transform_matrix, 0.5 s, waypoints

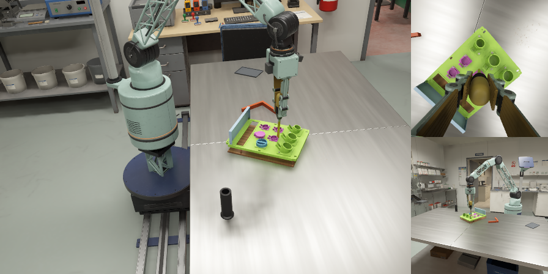R -71 -817 946, 1 0 -100, -69 -72 0, 34. Base. Camera -1257 -1310 1708, 66 49 -57, 55 -83 -9
matrix: 0.719 -0.695 0.006 -0.071 -0.695 -0.719 0.001 -0.817 0.004 -0.004 -1.000 0.946; gripper: 0.034
base: 0.000 0.000 0.000

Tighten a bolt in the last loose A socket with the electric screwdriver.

matrix: 0.733 -0.680 0.005 -0.071 -0.680 -0.733 0.006 -0.817 0.000 -0.008 -1.000 0.952; gripper: 0.025
